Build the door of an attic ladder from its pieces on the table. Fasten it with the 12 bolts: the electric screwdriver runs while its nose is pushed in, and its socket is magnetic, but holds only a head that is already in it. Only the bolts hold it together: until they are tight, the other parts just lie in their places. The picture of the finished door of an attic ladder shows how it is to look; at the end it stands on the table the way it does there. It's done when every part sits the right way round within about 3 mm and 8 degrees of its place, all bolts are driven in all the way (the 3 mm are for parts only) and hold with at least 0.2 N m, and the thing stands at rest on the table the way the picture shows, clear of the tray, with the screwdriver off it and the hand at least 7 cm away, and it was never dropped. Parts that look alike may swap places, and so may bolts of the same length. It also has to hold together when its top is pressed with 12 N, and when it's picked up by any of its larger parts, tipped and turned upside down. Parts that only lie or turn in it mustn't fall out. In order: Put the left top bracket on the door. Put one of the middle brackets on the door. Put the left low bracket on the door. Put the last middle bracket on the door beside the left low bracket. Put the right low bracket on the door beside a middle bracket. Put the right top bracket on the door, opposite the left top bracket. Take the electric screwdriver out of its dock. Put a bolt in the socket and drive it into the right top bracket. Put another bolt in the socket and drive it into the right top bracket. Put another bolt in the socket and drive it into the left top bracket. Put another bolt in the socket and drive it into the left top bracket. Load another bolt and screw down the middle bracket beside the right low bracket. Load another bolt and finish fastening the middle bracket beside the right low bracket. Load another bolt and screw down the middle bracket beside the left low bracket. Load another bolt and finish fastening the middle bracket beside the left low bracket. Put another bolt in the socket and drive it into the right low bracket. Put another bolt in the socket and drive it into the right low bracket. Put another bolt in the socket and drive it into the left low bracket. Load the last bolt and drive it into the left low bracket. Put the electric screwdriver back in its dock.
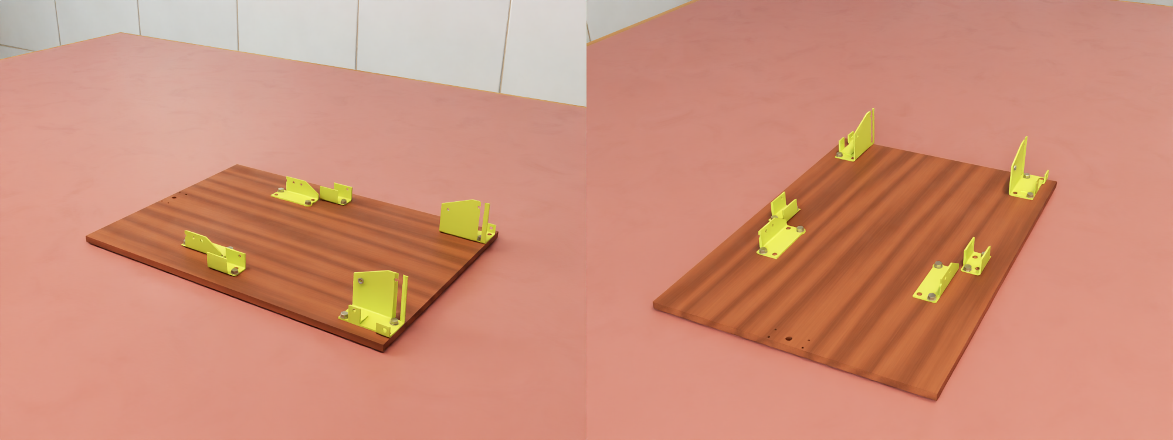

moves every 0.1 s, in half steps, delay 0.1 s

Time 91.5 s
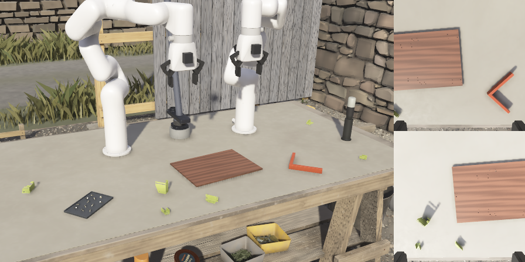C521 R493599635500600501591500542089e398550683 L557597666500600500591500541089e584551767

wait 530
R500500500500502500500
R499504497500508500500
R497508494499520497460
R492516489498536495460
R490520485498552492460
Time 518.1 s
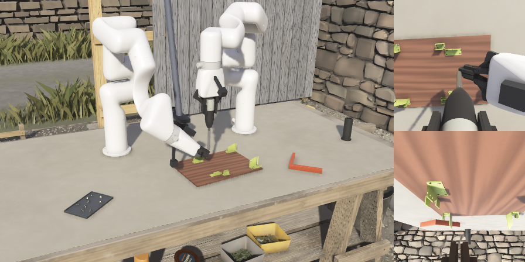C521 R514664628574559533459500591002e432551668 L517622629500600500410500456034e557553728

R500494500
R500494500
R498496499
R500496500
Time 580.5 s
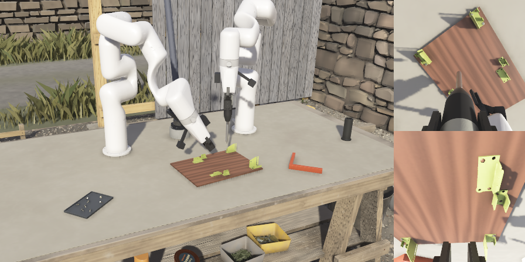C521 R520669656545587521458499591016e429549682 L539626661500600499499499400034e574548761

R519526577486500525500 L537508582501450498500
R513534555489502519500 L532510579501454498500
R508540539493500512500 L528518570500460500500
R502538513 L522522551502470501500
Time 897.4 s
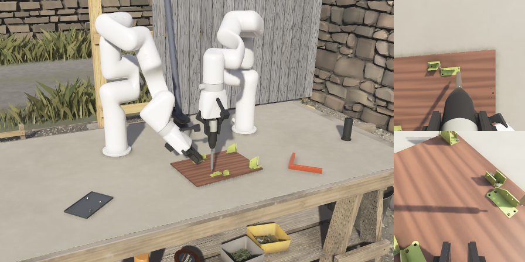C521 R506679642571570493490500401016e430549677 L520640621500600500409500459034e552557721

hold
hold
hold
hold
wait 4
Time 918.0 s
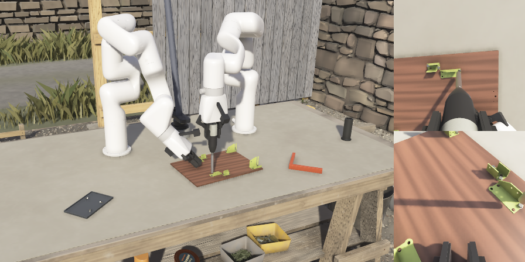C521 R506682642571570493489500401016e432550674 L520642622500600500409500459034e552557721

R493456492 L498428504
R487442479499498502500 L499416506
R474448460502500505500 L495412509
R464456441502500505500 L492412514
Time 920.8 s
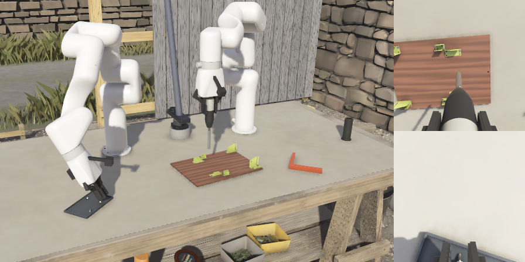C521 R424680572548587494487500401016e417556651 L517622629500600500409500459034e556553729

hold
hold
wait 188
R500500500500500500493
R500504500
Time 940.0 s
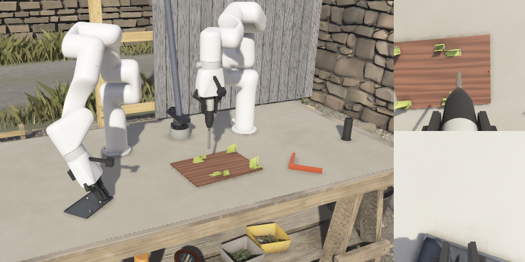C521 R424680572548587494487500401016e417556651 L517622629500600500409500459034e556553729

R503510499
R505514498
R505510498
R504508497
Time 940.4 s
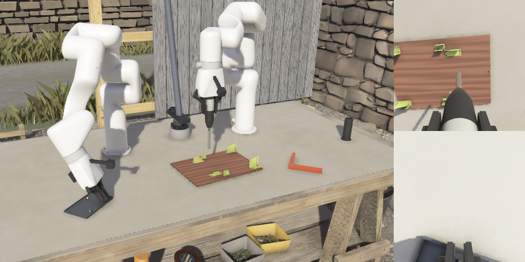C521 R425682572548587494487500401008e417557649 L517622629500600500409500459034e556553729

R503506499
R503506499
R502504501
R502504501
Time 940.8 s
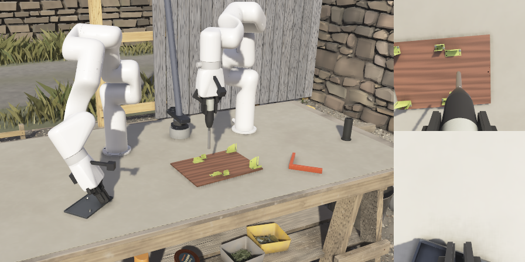C521 R425683572548587494487500401008e418557648 L517622629500600500409500459034e556553729

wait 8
R502502501500500500492
hold
hold
hold
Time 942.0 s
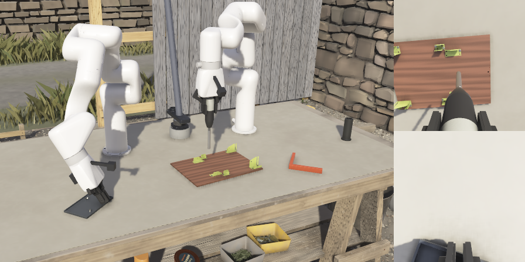C521 R425684572548587493486500401003e418557648 L517622629500600500409500459034e556553729

R500502500
hold
hold
hold
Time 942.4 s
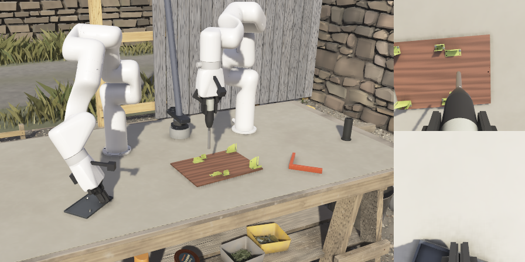C521 R425684572548587494487500401002e418557648 L517622629500600500409500459034e556553729

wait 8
R500500500
hold
R500498500
hold
R500496500
R498488499
R498480499
R507468499504506500500
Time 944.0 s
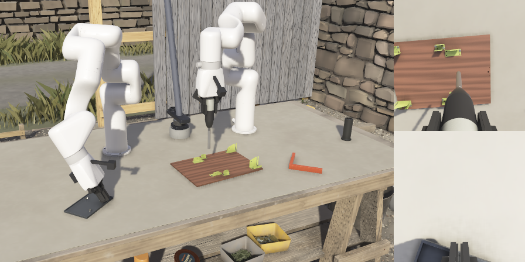C521 R425681572548587493487500401002e417557650 L517622629500600500409500459034e556553729

R520458504511514497500
R540446506519526495500
R555448512529538493500
R575456514538546493500
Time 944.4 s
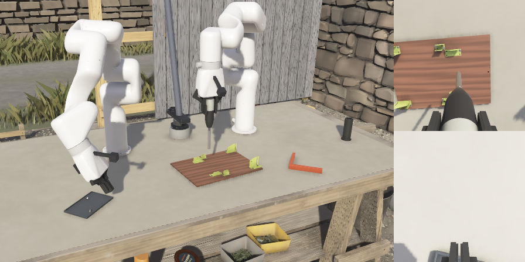C521 R432672573550586496470513406002e419553657 L517622629500600500409500459034e556553729

R584468517545554493500
R587484521547556494500
R590490522547558494500
R587498525548556497500
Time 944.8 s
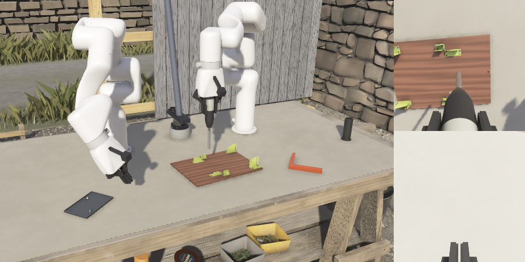C521 R450667577554584503438542434002e421552660 L517622629500600500409500459034e556553729

R585504528549556498500
R582502529551556498500
R580500533550556500500
R580500537549556502500
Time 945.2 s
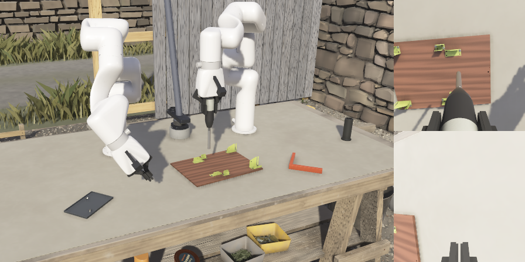C521 R467667583557581511421558482002e425553660 L517622629500600500409500459034e556553729

R579500543551556503500
R575496546553554504500
R574494548552552506500
R575490550553552507500
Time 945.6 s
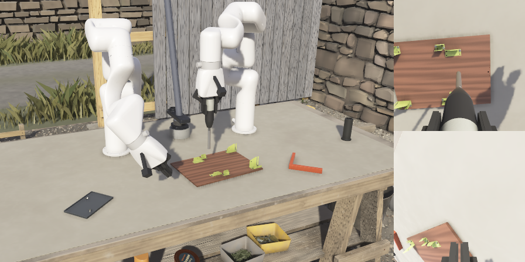C521 R484667593561578518422553535002e427552661 L517622629500600500409500459034e556553729

R571490553553552507500
R568494556554550509500
R570498559555548512500
R568504558551544512500
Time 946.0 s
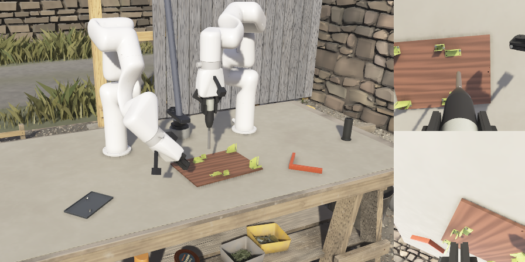C521 R499665604563573525440525576002e430552663 L517622629500600500409500459034e556553729

R562508553544538511500
R555508549533528507500
R551502540519518503500
R535500528508510502500
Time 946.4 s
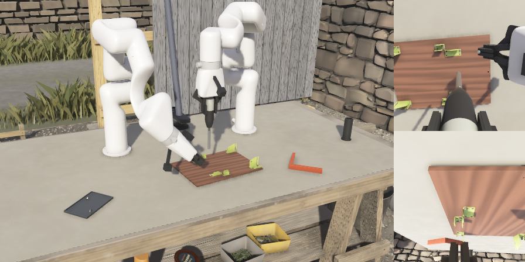C521 R511666614565570529458502591002e433552664 L517622629500600500409500459034e556553729

R523500520
R510500508
hold
R500500500
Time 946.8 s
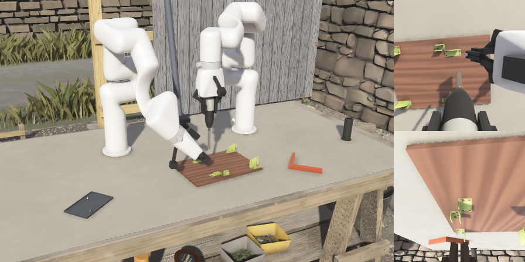C521 R514666617565570529459500591002e433552664 L517622629500600500409500459034e556553729

hold
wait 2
R500498500502500501500
hold
hold
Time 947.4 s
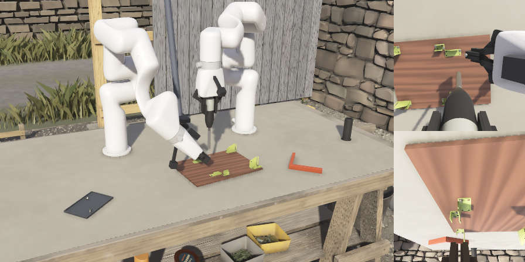C521 R514666617565570529459500591002e433552664 L517622629500600500409500459034e556553729

hold
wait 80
L500498500500502500500
R499500506 L500498500500508500500
R501498514 L500498500500516500500
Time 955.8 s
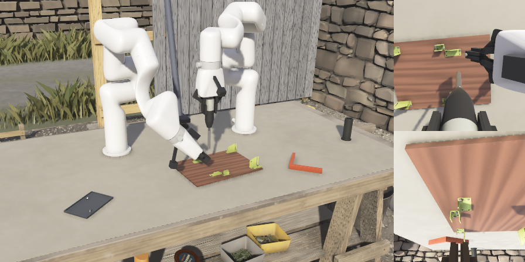C521 R514666617565570529459500591002e433552665 L517622629500600500408500461034e556553729

R501496528 L500498500500528500500
R501494539 L500498500500542500500
R498494540 L500498500500548500500
R500496534 L500498500500548500500
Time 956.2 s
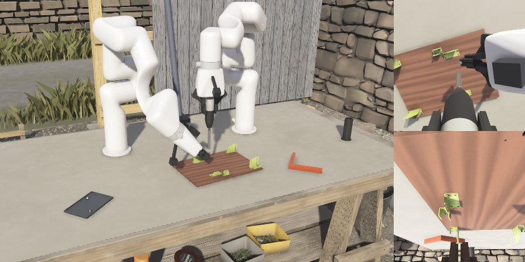C521 R514665625565570529459500591002e431551669 L517622629500600500401500487034e556553729

R498496520 L502498501500540500500
R499498513 L502498501500530500500
R498496504 L500498500500516500500
R499498502
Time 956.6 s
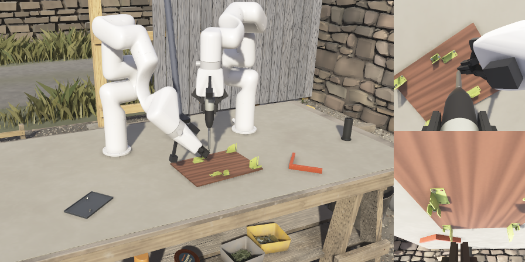C521 R514665627565570529459500591002e430550671 L517622630500600500400500509034e556553729

hold
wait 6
R500498500
R500496500
R500494500
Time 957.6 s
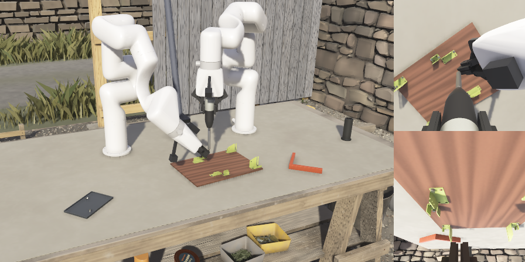C521 R514664627565570529459500591002e430550672 L517622629500600500400500509034e556553729

R500496500
R500494500
hold
hold
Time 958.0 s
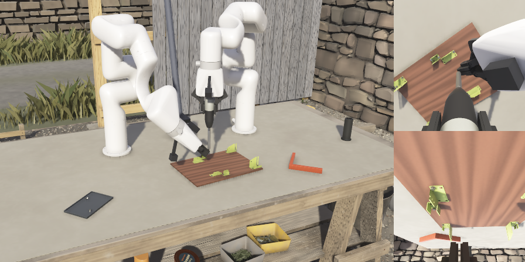C521 R513663627565570529459500591002e429550672 L517622629500600500400500509034e556553729

hold
R500498500
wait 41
R500498500501500498500
hold
R500500500500500500514
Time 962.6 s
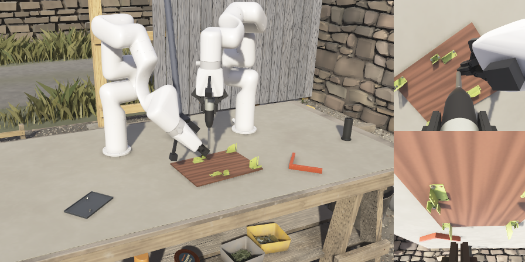C521 R514663627565570529459500591002e429550672 L517622629500600500400500509034e556553729

R500500500500500500510
hold
R500502500500500500500
R498500499
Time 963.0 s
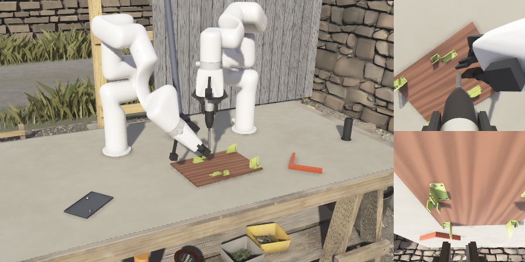C521 R514663627565570529459500591016e429550672 L517622629500600500400500509034e556553729

R494498499
R489496494
R486496492
R487494495 L501498498
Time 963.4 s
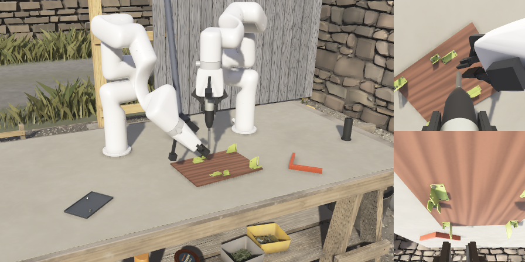C521 R512663627565570529459500591016e428550673 L517622629500600500400500509034e556553729

R490496497498498499500 L503498495500498500500
R493500501492492498500 L510498485500492500500
R497502505482484495500 L522498469500482500500
R500504509470476493500 L535498449500472500500e486516467
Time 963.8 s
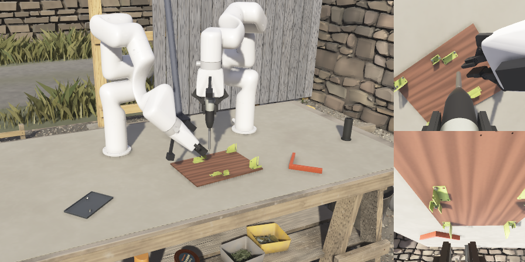C521 R510662626565570529456504590016e427549674 L519622627500600500400500505034e556554727

R502506513460466489500 L547498428500460500500
R501506514452458487500 L552498419500454500500
R501508519448452487500 L553498417500454500500
R502506517447452489500 L545498431497462501500
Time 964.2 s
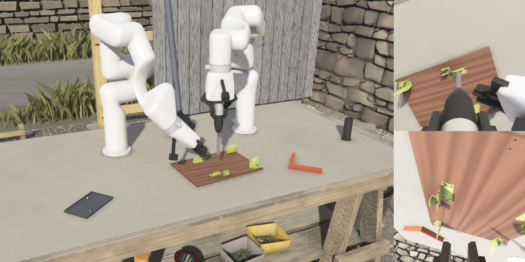C521 R510663629564573524436532570016e426549677 L528622613500600501403500477034e553561715

R500508516446452491500 L533498448497472501500
R500508516448452492500 L520498468498484499500
R501508519448450492500 L509498484500492500500
R500508516448450494500
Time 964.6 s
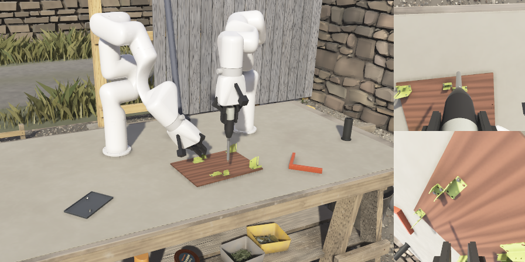C521 R510665633562577517422557526016e425548680 L534622603500600500408500460034e553566708

R499508518448448494500
R502508517448448494500
R500508516449448497500
R502508517448446499500 L499498502
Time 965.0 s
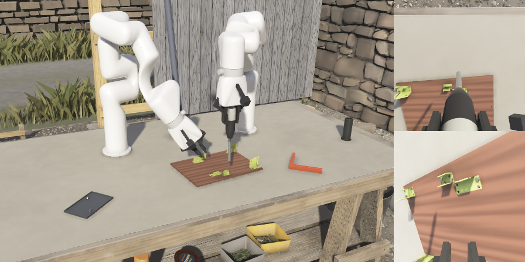C521 R510667636560580511424560475016e425548682 L535622603500600500409500459034e553565708

R500508516450448500500 L499500506
R501510519452446501500 L495506518
R500506516452446501500 L490514535
R500508516452446503500 L484524553
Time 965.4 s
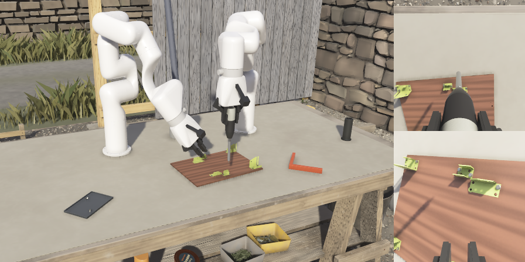C521 R511668639557582504444542429016e425548683 L534623605500600500409500459034e553562712

R500508516452446503500 L482530570
R500512516456448505500 L481536581
R498520515462456507500 L481538576
R500528512470466504500 L486540563
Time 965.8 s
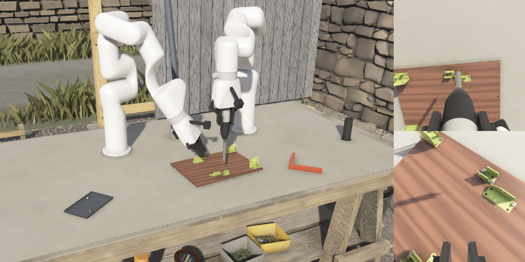C521 R510670643554584498475513404016e427548683 L530630620500600500409500459034e556555725

R501536507480476503500 L490540547
R501538503490488501500 L493534528
R499532502 L495524513
R500520500 L497516505
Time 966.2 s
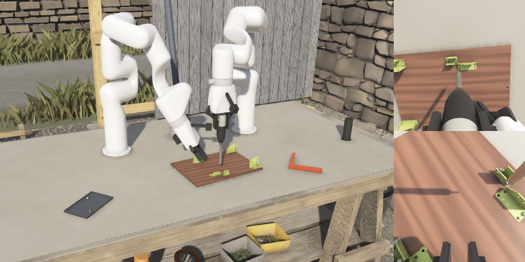C521 R510678644553585495489501401016e434550678 L528638628500600500409500459034e557553729

R503508499 L501506498
hold
hold
R500500500
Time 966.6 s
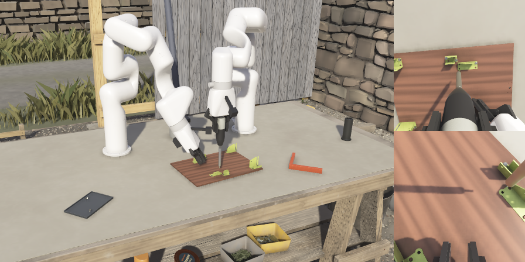C521 R510679644553585495489501401016e435550677 L528640629500600500409500459034e557553729

hold
hold
hold
hold
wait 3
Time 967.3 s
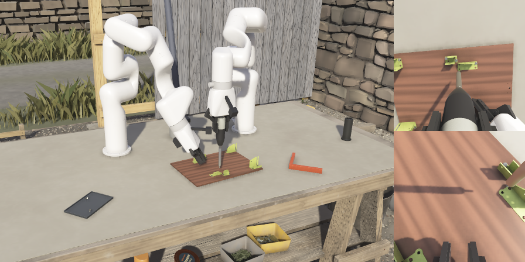C521 R510679644553585495489501401016e435550677 L528640629500600500409500459034e557553729

hold
hold
hold
hold
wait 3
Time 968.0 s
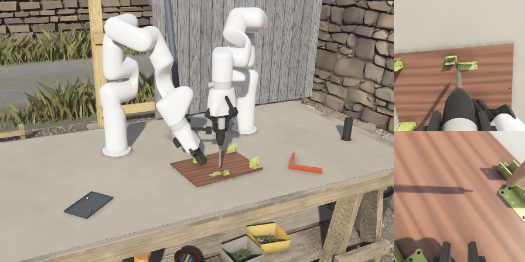C521 R510679644553585495489501401016e435550677 L528640629500600500409500459034e557553729

hold
hold
hold
hold
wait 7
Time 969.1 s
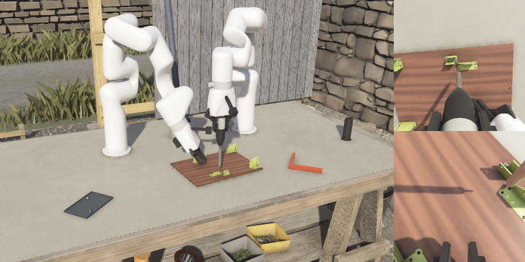C521 R510679644553585495489501401016e435550677 L528640629500600500409500459034e557553729

hold
hold
hold
hold
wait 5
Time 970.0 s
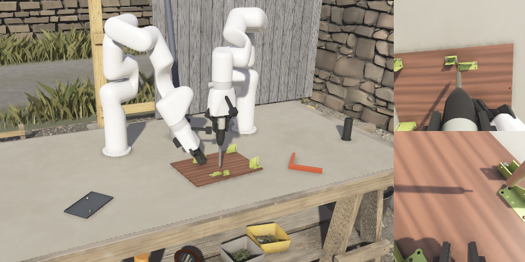C521 R510679644553585495489501401016e435550677 L528640629500600500409500459034e557553729

hold
hold
hold
hold
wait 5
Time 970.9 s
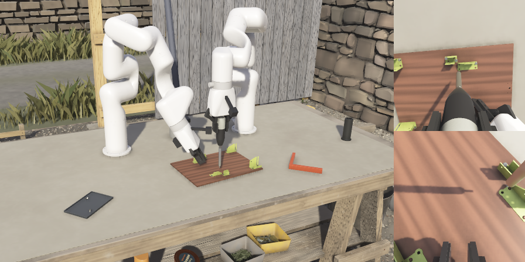C521 R510679644553585495489501401016e435550677 L528640629500600500409500459034e557553729

hold
hold
hold
hold
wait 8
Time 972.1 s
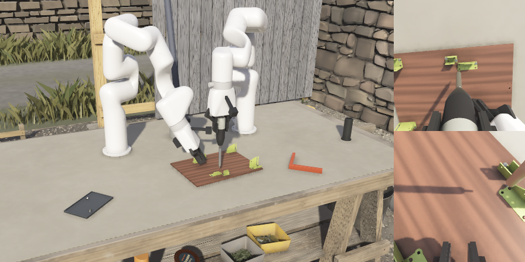C521 R510679644553585495489501401016e435550677 L528640629500600500409500459034e557553729

hold
hold
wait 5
R500504500 L500502500
R500510500 L499510502
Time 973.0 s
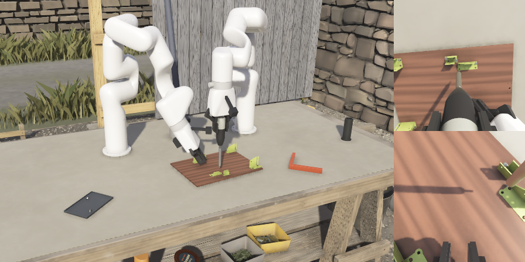C521 R510680644553585495489501401016e436550676 L528640628500600500409500459034e557553728

R500514500 L499516502
R500512500500498500500 L500518500
R500508500 L501514498
R500506500 L500510500
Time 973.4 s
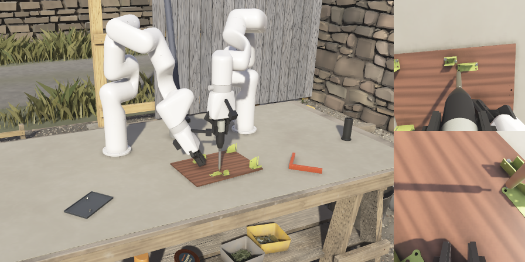C521 R510682644553585495490501400016e437551675 L528644629500600500409500459034e556553728

R498506499 L500506500
R497506501 L498502499
L500502500
L499502502
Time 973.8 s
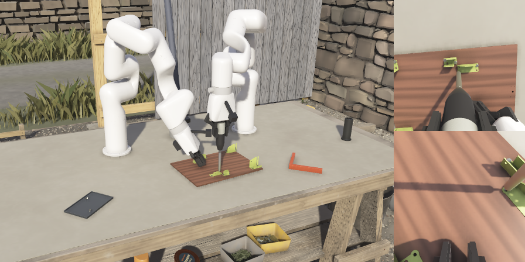C521 R510682644553585495490500400016e438551674 L528645629500600500409500459034e556553727

hold
hold
L500502500
hold
L500504500
L500506500
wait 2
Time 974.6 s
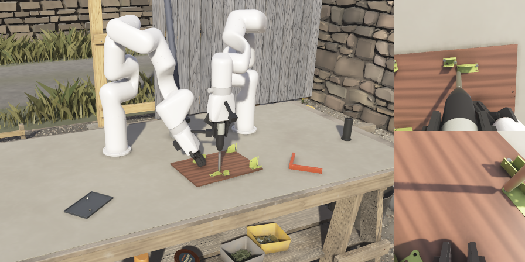C521 R510682644553585495490500400016e438551674 L528645628500600500409500459034e556554727

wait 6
L500502500
L500498500
L499498497
hold
L499500497
L500500500
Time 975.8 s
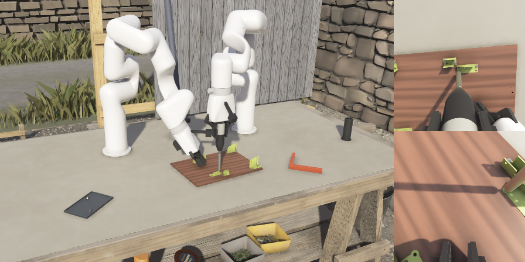C521 R510682644553585495490500400016e438551674 L528645628500600500409500459034e556554727

L500502500
L500502500
L500502500
hold
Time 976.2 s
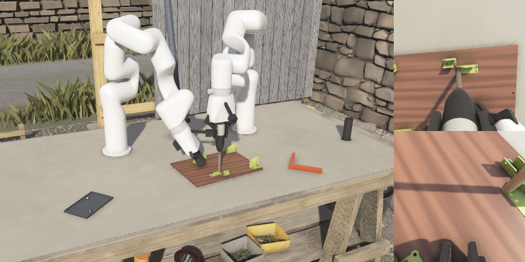C521 R510682644553585495490500400016e438551674 L528646628500600500409500459034e556554727

hold
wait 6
R497508501 L501502503
L501506503
R497510501 L501508503
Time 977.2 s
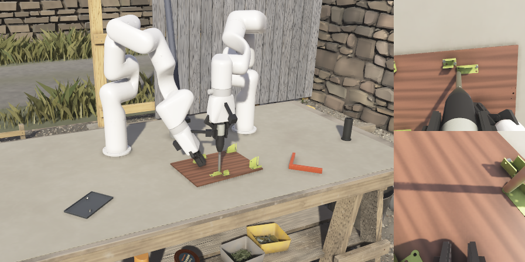C521 R510682644553585495490500400016e438551674 L528646628500600500409499459034e556554727

R497512501 L501512503
L501514503
L501514503
L500514504
